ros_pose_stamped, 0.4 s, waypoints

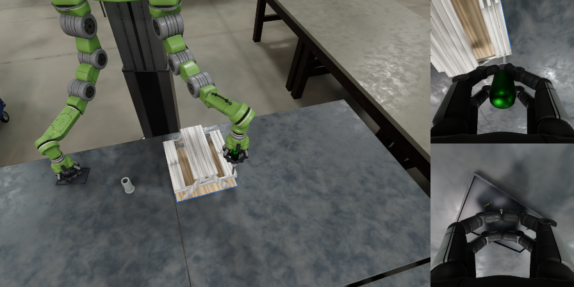R 515 -331 761, 5 3 -100, -60 80 0, 0, tips 18 -7 129, 18 6 129, -18 6 129, -18 -6 129. L 571 492 1007, 3 -5 -100, 0 100 -5, 7, tips 22 10 142, 18 -13 143, -18 -7 141, -18 12 143. Base. Camera 1208 404 1909, -62 1 -78, 0 100 0
right_pose: {position: {x: 0.5151, y: -0.3307, z: 0.7614}, orientation: {x: -0.316, y: 0.949, z: 0.007, w: 0.026}}
right_gripper: {position: 0.0000}
right_thumb: {thumb_x: 0.0183, thumb_y: -0.0073, thumb_z: 0.1294}
right_index: {index_x: 0.0184, index_y: 0.0065, index_z: 0.1291}
right_middle: {middle_x: -0.0184, middle_y: 0.0061, middle_z: 0.1291}
right_ring: {ring_x: -0.0184, ring_y: -0.0059, ring_z: 0.1291}
left_pose: {position: {x: 0.5708, y: 0.4918, z: 1.0072}, orientation: {x: 0.001, y: 1.000, z: -0.026, w: 0.016}}
left_gripper: {position: 0.0073}
left_thumb: {thumb_x: 0.0220, thumb_y: 0.0103, thumb_z: 0.1421}
left_index: {index_x: 0.0184, index_y: -0.0129, index_z: 0.1430}
left_middle: {middle_x: -0.0184, middle_y: -0.0072, middle_z: 0.1413}
left_ring: {ring_x: -0.0184, ring_y: 0.0119, ring_z: 0.1426}
base: {forward: 0.0000, left: 0.0000, turn_left: 0.000}

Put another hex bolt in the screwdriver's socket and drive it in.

right_pose: {position: {x: 0.5151, y: -0.3311, z: 0.7734}, orientation: {x: -0.315, y: 0.949, z: 0.008, w: 0.027}}
right_thumb: {thumb_x: 0.0183, thumb_y: -0.0033, thumb_z: 0.1275}
right_index: {index_x: 0.0184, index_y: 0.0020, index_z: 0.1267}
right_middle: {middle_x: -0.0184, middle_y: 0.0007, middle_z: 0.1263}
right_ring: {ring_x: -0.0184, ring_y: -0.0006, ring_z: 0.1263}
left_pose: {position: {x: 0.5707, y: 0.4918, z: 1.0081}, orientation: {x: 0.002, y: 1.000, z: -0.026, w: 0.016}}
left_gripper: {position: 0.0000}
left_thumb: {thumb_x: 0.0179, thumb_y: -0.0037, thumb_z: 0.1345}
left_index: {index_x: 0.0184, index_y: 0.0146, index_z: 0.1278}
left_middle: {middle_x: -0.0184, middle_y: 0.0131, middle_z: 0.1288}
left_ring: {ring_x: -0.0184, ring_y: -0.0148, ring_z: 0.1272}
base: {forward: 0.0000, left: 0.0001, turn_left: 0.000}
